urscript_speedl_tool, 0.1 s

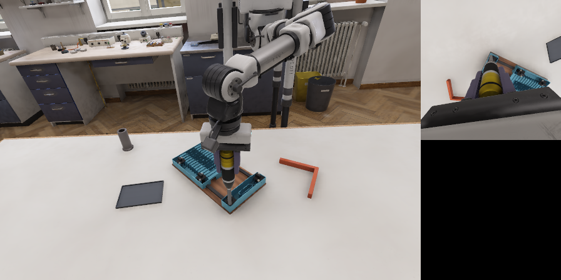R 12 391 419, 0 100 -1, -98 0 18, 33. Base. Camera 573, -5 58 81, 100 8 0

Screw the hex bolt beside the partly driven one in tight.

speedl(in_tool([0.004, 0.002, -0.006, 0.00, -0.03, 1.47]), a=5)
rq_move(200)
set_base([0.000, 0.000, 0.00])
